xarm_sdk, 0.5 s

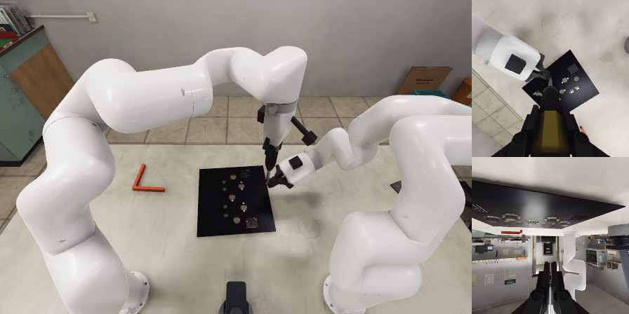R 400 -134 120, -32 87 -37, -94 -35 0, 2. L 390 -111 317, 0 0 -100, -83 56 0, 33. Camera -82 0 806, 66 0 -75, 0 -100 0
right.set_servo_cartesian([399.6, -134.3, 120.0, 179.8, 68.1, -69.9])
right.set_gripper_position(19)
left.set_servo_cartesian([390.4, -110.9, 317.2, -180.0, -0.3, -124.0])
left.set_gripper_position(314)

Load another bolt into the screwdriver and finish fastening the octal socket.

right.set_servo_cartesian([400.4, -134.5, 124.6, 179.7, 68.2, -69.9])
right.set_gripper_position(0)
left.set_servo_cartesian([390.4, -110.9, 318.5, -180.0, -0.2, -124.0])
left.set_gripper_position(1)
